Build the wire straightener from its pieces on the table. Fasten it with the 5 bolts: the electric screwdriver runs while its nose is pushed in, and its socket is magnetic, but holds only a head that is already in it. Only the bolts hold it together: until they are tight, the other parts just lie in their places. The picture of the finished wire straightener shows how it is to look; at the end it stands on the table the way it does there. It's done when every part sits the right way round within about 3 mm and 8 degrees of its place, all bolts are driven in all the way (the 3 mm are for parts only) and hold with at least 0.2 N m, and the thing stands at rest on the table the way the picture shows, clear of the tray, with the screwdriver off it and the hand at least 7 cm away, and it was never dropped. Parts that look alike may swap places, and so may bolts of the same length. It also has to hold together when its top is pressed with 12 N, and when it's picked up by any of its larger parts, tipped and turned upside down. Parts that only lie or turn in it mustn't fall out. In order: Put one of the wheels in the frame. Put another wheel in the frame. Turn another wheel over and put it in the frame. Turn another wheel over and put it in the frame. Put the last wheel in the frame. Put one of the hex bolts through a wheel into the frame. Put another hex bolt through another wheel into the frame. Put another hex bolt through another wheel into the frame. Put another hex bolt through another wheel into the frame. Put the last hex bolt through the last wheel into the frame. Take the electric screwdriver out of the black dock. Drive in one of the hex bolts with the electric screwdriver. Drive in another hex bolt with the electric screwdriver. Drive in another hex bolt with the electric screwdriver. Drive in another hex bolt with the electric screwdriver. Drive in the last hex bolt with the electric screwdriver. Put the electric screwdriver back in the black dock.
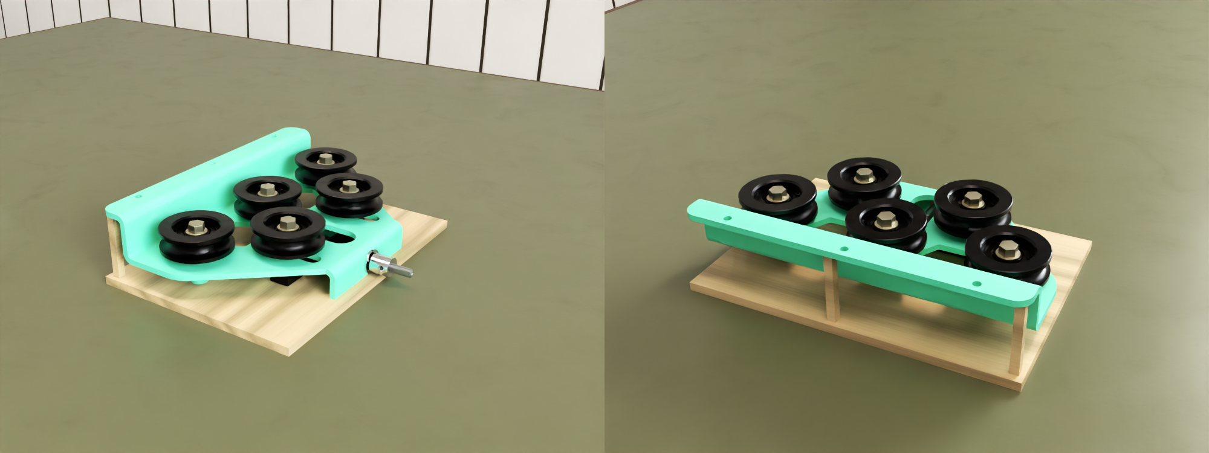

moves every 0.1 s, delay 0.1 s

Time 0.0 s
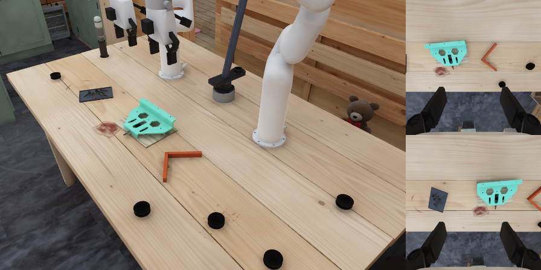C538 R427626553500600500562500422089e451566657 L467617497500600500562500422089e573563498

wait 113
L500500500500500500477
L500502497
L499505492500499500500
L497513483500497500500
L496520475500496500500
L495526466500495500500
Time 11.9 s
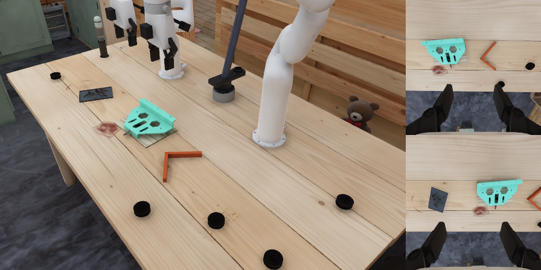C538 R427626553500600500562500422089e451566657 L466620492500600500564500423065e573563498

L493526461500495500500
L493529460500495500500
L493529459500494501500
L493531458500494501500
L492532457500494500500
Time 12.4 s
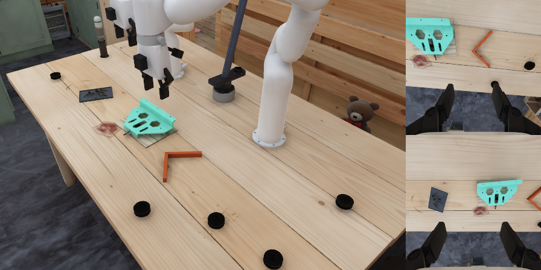C538 R427626553500600500562500422089e451566657 L462635472500600500571500430066e566562498

L492532459500494500500
L492532458499494501500
L492531457499494501500
L492530457499494501500
L493530456500494501500
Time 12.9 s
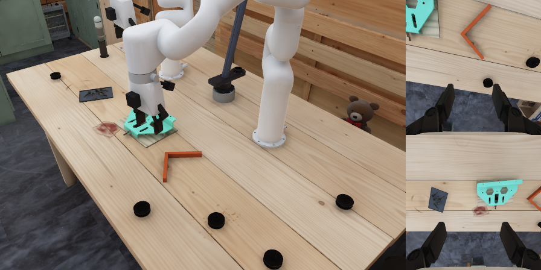C538 R427626553500600500562500422089e451566657 L458651450501600500578500438066e551562498

L493530459500494501500
L492530459499494501500
L492531460499494501500
L493530461500495501500
L493531459500494500500
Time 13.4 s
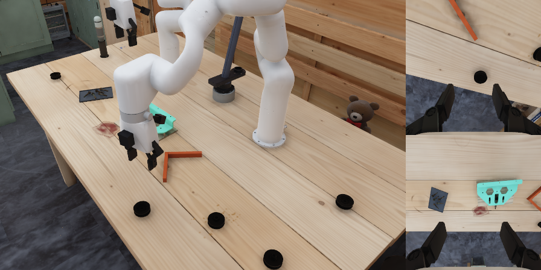C538 R427626553500600500562500422089e451566657 L454667429500600500584500446066e532568495

L494530465500495500500
L495528475
L497523487499499501500e485512494
L498519494
L499511499
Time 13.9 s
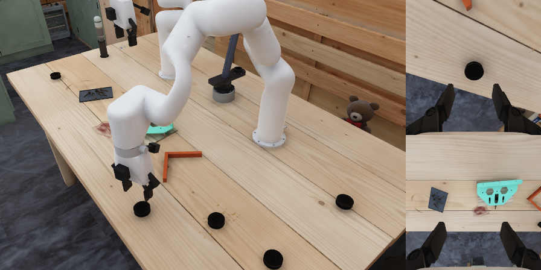C538 R427626553500600500562500422089e451566657 L452681415501600501587500451066e518578488

hold
hold
hold
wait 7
L500501500
L500505500
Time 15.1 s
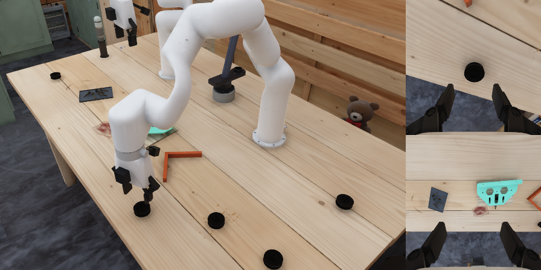C538 R427626553500600500562500422089e451566657 L451683415500600500587500451066e517579488

L501511501
L502519501
L503525500e496506492
L503528500e498506487
L501525500
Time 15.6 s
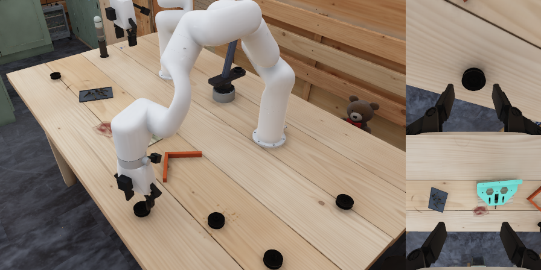C538 R427626553500600500562500422089e451566657 L452692415500600500587500451066e515581486

L499519501e499505490
L500515501
L502508498
hold
hold
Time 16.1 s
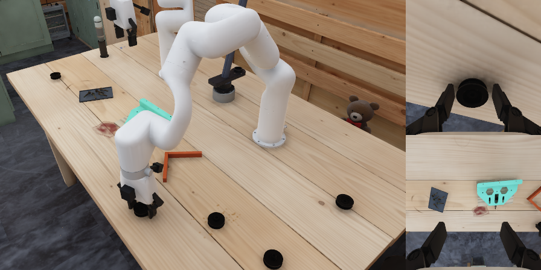C538 R427626553500600500562500422089e451566657 L452699415500600500587500451066e514583481

L500499500500500500464
hold
hold
L500500500
hold
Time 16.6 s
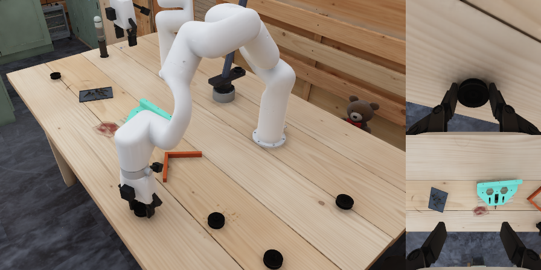C538 R427626553500600500562500422089e451566657 L452699415500600500587500451050e514583481

hold
hold
hold
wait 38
R500500500500500500477
R497501502500501500500 L500496500
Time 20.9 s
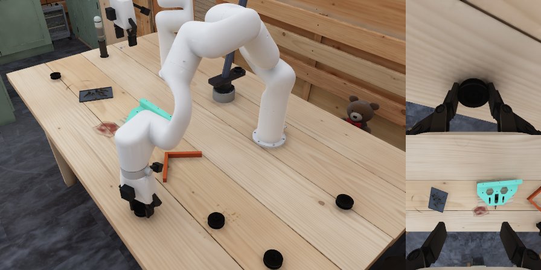C538 R427626553500600500562500422089e451566657 L452699415500600500587500451049e514583481

R492503504500502500500 L501490500
R482508510500504500500 L499478504500501500500
R474512516500507500500 L499469511500502500500
R466516521500509500500 L500468524500504500500
R462518524500510500500 L503472538500505500500
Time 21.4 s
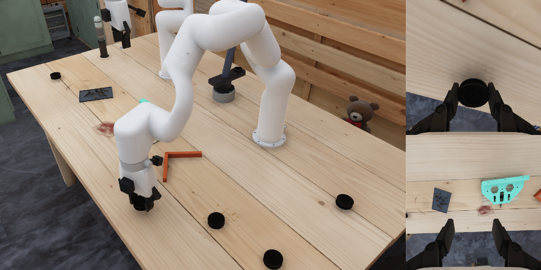C538 R420629557500600500557500418066e451566659 L453692417500600500587500450049e518579484

R460520526500510500500 L502479548500505500500
R459520526500510500500 L502486549500505500500
R458521526500511500500 L504494550501505499500
R457521526500511501500 L503496553501505500500
R457520526500511501500 L502497556500505500500
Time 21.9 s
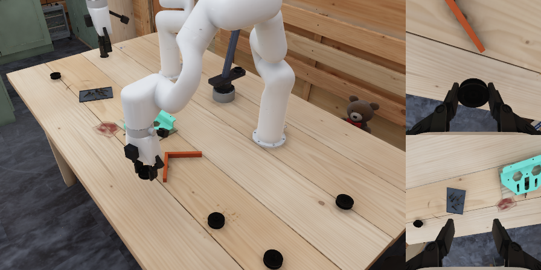C538 R400639570501600500541500409066e453567662 L455682440500600500582500443049e530569493

R457519526500511501500 L503497554500504499500
R456519526500511501500 L502496554500504499500
R456520526500511501500 L501496553500504500500
R458518526499510501500 L502497551500504500500
R459517527499511501500 L503497551501504500500
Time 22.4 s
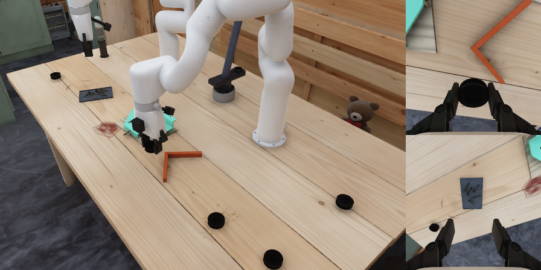C538 R377650584500600501523501403066e453565656 L456681468500600500577500437049e541565500

R459518527500511500500 L503496553501505500500
R460519526500510500500 L503496551500504500500
R460520526500510501500 L503496552500504500500
R459519525500511501500 L503498551500504499500
R457518525500511501500 L503504544500504499500
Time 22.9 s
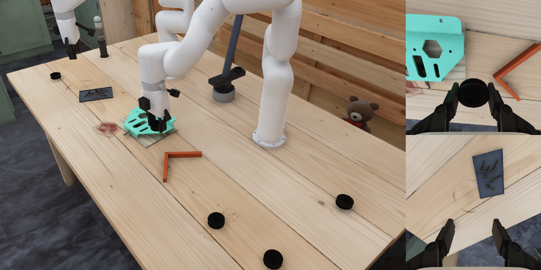C538 R356660599501600500503500400066e448562639 L458679496500600500572500431049e548563503

R454517526500511502500 L502510535
R455519525500510501500e466520455 L502514520501501500500
R456520524500510501500e459519481 L501514509
R459521525499511501500e458519493 L500510502
R460521524499511501500
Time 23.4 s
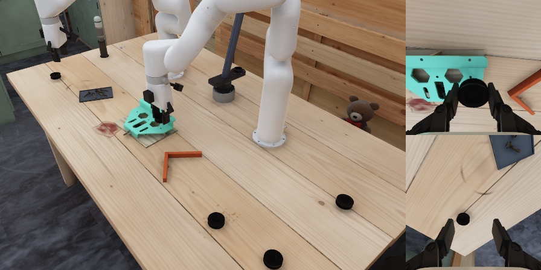C538 R336668611501600501486501401066e433570610 L459683511501600500570500428049e545563505

R467522521499509500500e465521497
R475523514499506500500 L500499499
R485521508499504501500
R493518501e490507502
R498510500
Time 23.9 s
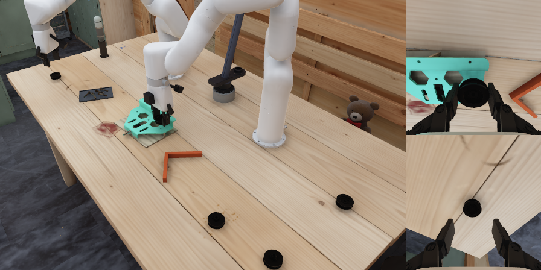C538 R319680622501600500471501404066e416580608 L459685511500600500569500428049e545563505

hold
R500500498
hold
hold
hold
hold
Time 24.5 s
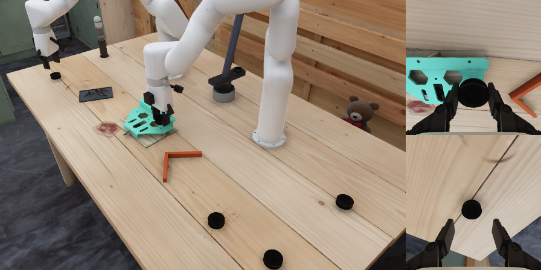C538 R318683622500600500470500405066e415581609 L459685511500600500570500428049e545563505

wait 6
L500504501499501500500
L501509501
L502514501
L501515500
L501514500
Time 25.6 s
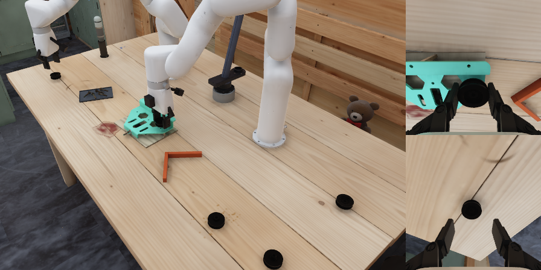C538 R318683622500600500470500405066e415581609 L459689511500600500569500428049e542564506

L502509500
hold
hold
hold
hold
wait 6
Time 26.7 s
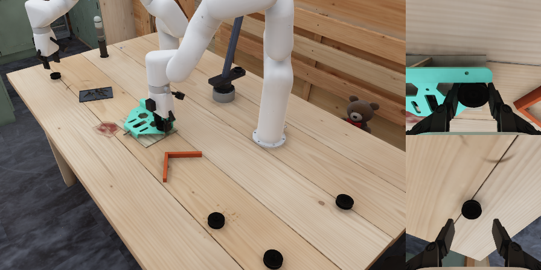C538 R318683622500600500470500405066e415581609 L460692511500600500569500428049e540565506

hold
R500504501
R499509501
R499518502e492505503
R499524502501500500500
R499527503e488508505
R500526499 L500500500
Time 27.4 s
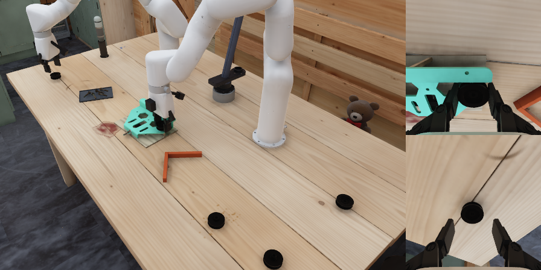C538 R317688623500600500470500405066e412583609 L460692511500600500569500428049e540565506

R498519502
R500516499
R500509500
R500504500
hold
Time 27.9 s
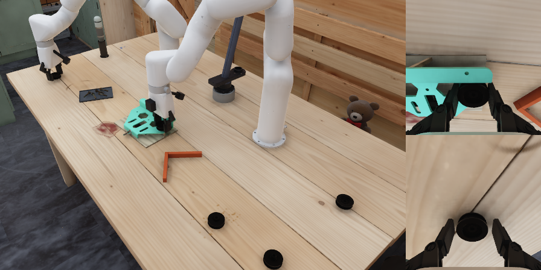C538 R317700623500600501470501405066e408586610 L460693511500600500569500428049e540565506

hold
R500499500500500500464
hold
hold
hold
hold
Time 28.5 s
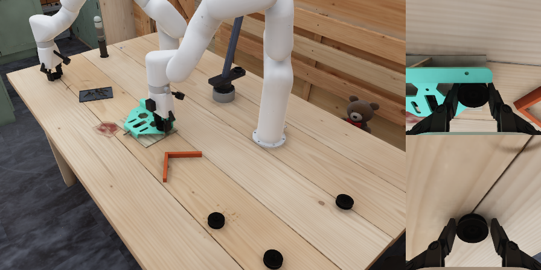C538 R317700623500600501470501405056e408586610 L460693511500600500569500428049e540565506

hold
hold
hold
hold
hold
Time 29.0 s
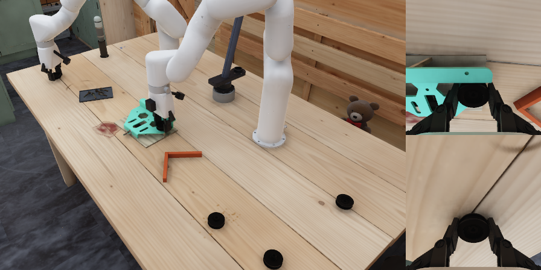C538 R317700623500600501470501405049e408586610 L460693511500600500569500428049e540565506

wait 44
L500500500500500500515
L500500500500500500507
hold
hold
R500499500e499498505 L500499500
R500494500 L500495500
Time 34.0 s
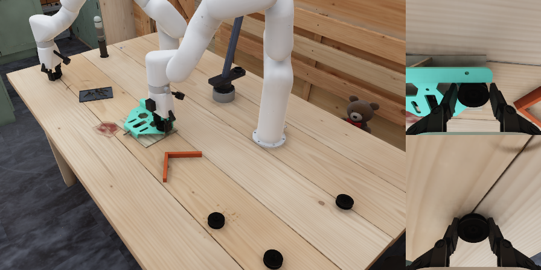C538 R317700623500600501470501405049e408586610 L460693511500600500569500428056e540565506

R501487501500502500500e505491510 L500488500
R507474495499509500500 L500478499500499500500
R515465490500516500500 L502470496500498500510
R526467479500522500500 L506468483500494500500
R537476474500527500500 L513472469500491500500
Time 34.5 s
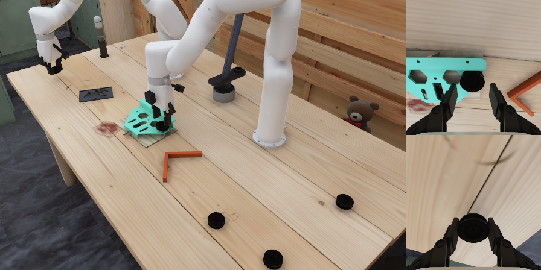C538 R321689620500600500456500410049e414580613 L460682510499600500570500429059e546563505

R544486470500528500500 L519483456500489499500
R545491467500526500500 L522493453500490499500
R545495467500523499500 L524500451500491499500
R544496466500522499500 L523499452500492500500
R544497466500521500500 L522500452500492500500e513500493
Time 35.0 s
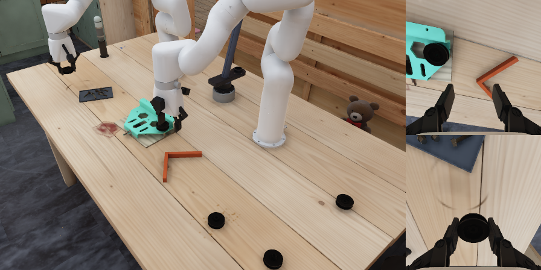C538 R344683604500600500420500440049e433568615 L470676487500600500582500442066e559561502

R546499466500522500500 L522500450500491500500
R546498468500522500500 L522499450500491500500
R546497469500522499500 L523499450500491499500
R547497469500522499500 L522500451500492499500
R547497468500522500500 L521500452500492500500
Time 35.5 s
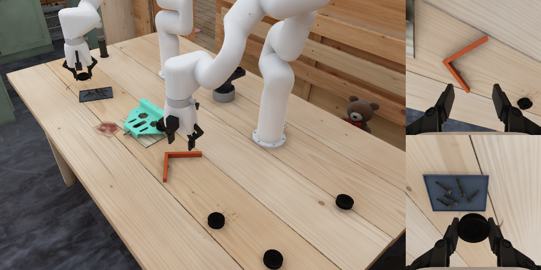C538 R367682586500600500403500476049e446563625 L481676461500600500590500456066e565562500

R546497468500522500500 L522500453500492500500
R545496466499522500500 L522500452499491500500
R546497467499522499500 L522500452499491499500
R544497469500522499500 L522500453500492500500
R546497469500522499500 L523500451500492500500
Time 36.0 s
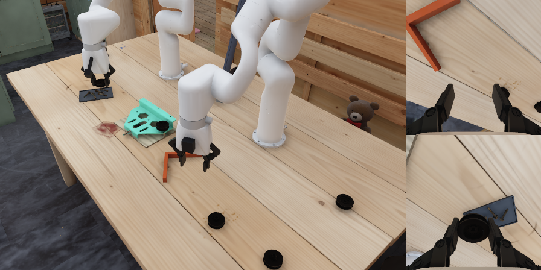C538 R391680569500600500401500516049e452562633 L492676436500600500595500469066e561562497

R546497468500522500500 L523502452500492500500
R546498469500522500500 L521501453499492500500
R546497467500521500500 L522502453499491500500
R547498467499522500500 L518507461500493500500
R546501469500522500500 L514513471500495500500
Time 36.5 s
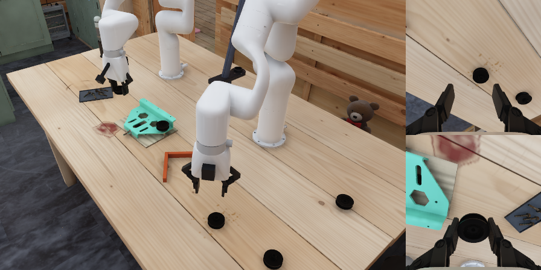C538 R415679552499600500415499552049e455562633 L504677411500600500599500484066e551563492

R539507474500518500500 L508515483
R528511479499513500500 L503514492499499500500
R515515489499508499500 L499509499
R506513495
R500508499
